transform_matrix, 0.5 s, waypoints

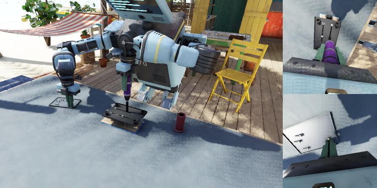R 508 -271 16, 5 1 -100, -25 97 0, 3. L 455 65 193, 0 -3 -100, -100 0 0, 33. Base. Camera 1107 476 566, -78 -40 -47, -47 88 4
right matrix: -0.967 -0.249 0.052 0.508 -0.248 0.969 0.010 -0.271 -0.053 -0.004 -0.999 0.016; gripper: 0.003
left matrix: 0.001 -1.000 0.001 0.455 -0.999 -0.001 -0.032 0.065 0.032 -0.001 -0.999 0.193; gripper: 0.033
base: 0.000 0.000 0.000

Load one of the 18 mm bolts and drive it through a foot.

right matrix: -0.967 -0.248 0.053 0.509 -0.248 0.969 0.010 -0.270 -0.053 -0.004 -0.999 0.016; gripper: 0.000
left matrix: 0.000 -1.000 -0.001 0.455 -0.999 0.001 -0.032 0.066 0.032 0.001 -0.999 0.189; gripper: 0.000
